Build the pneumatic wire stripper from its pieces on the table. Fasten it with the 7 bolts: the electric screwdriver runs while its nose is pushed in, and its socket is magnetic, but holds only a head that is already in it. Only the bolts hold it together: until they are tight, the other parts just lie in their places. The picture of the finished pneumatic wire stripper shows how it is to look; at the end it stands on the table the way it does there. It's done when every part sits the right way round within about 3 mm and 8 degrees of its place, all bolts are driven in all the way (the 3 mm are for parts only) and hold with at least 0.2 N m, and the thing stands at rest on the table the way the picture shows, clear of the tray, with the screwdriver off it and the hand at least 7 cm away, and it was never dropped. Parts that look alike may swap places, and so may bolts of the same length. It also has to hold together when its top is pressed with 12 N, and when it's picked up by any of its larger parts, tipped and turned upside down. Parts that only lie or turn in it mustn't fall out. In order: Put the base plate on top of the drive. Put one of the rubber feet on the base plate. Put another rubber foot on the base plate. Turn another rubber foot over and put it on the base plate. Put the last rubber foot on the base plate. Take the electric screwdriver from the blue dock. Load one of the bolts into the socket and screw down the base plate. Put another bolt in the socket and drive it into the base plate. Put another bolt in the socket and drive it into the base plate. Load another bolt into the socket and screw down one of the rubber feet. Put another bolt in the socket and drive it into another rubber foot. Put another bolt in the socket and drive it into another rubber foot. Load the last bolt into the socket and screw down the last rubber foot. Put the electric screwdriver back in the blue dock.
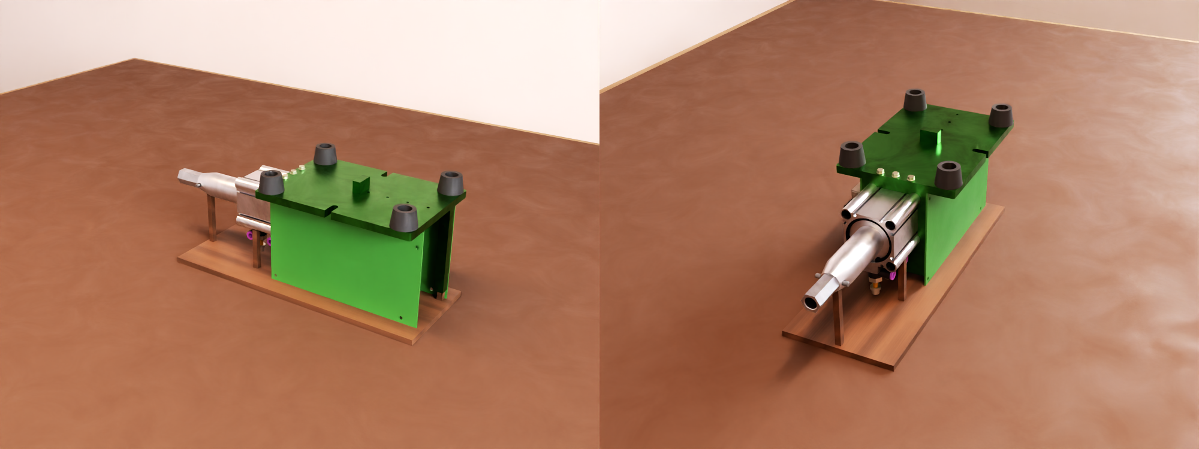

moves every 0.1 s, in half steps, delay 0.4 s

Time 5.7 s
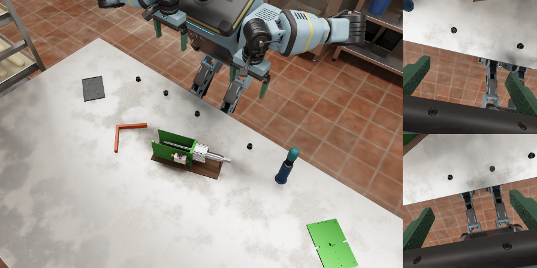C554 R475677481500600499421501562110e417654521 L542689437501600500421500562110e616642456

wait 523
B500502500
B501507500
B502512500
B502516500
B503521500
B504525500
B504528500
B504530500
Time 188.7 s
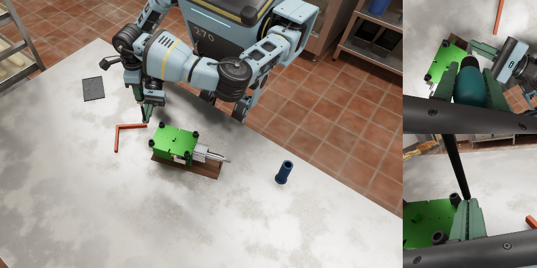C554 R451728429486525404401500514002e429724553 L450690430499600500501500600034e523646404

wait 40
R500500500500500500514
R500500500500500500510
hold
hold
hold
R501500507
R504498521500500500506
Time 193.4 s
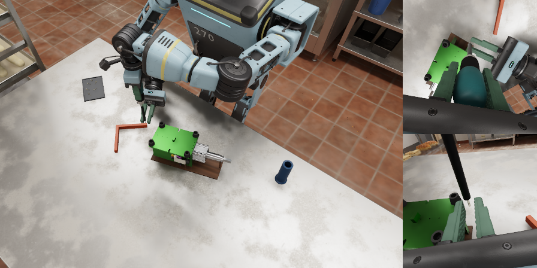C554 R451728429486525404401500514012e429724553 L450690430500600500501500600034e523646404

R497502542508502497500 L508498497
R483508565518506493500 L518500493
R466516570524508489500 L535502484e534498476
R450526566530510487500 L555506478
R438530558532510487500e446440534 L574504471
R435532555533510488500 L588504468
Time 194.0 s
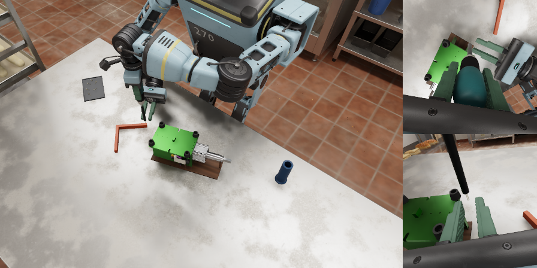C554 R450729436485530406401501516018e427722560 L452690429500600500501500600034e524646402

R434530557534510486500 L591502465
R436526562532510486500 L588502462e587504465
R436524564532510487500 L586502463
R436526562532510487500 L585504465
R435524559532510486500 L579510468
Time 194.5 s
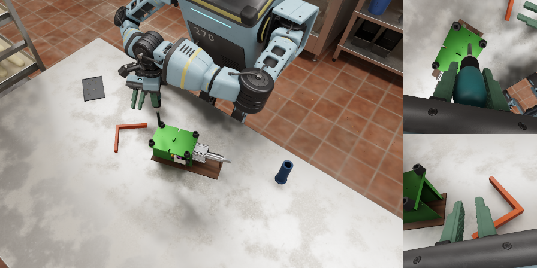C554 R435736454483557420404507526018e414706570 L470691422499600500501500600034e544648391

R432524558534510486500 L567516475
R431522560534510486500 L544520484e548508494
R436522564532510486500 L518522494
R438524565532510487500 L502516501
R438526565533510488500 L499508502
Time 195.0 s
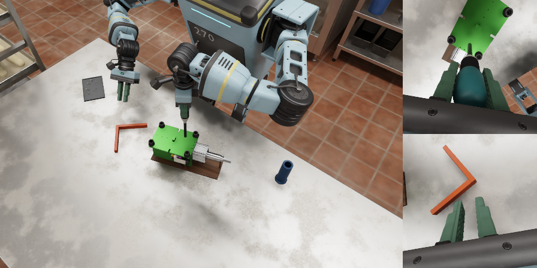C554 R417743471485580442408510538018e406689577 L493693412499600500501500600034e567651385

R438526563534510486500
R441524557532510486500 L500500500
R440522559532510486500
R438520563533510488500 L498500499
R441524562533510488500
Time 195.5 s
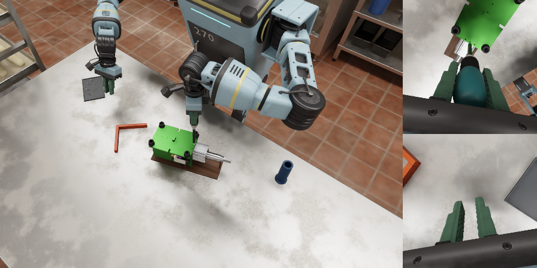C554 R399750489493596472414508550018e404681580 L497698411500600500501500600034e569652385

R449532554532510487500
R465536537524508491500
R486536518e499512482
R496526505
L502498501
